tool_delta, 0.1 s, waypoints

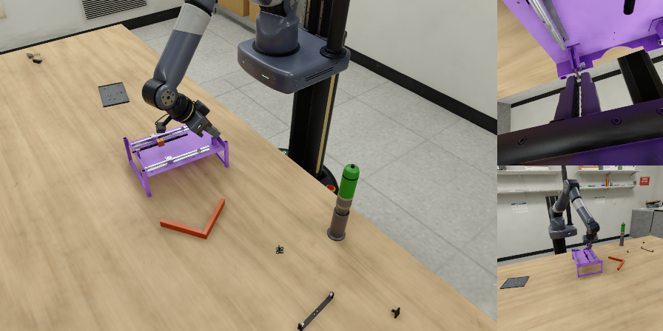R -93 716 934, 55 77 32, -50 -1 87, 6. Base. Camera 842, 1 67 74, 100 -1 0

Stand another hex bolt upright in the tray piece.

R501500501500500500494 B500499500
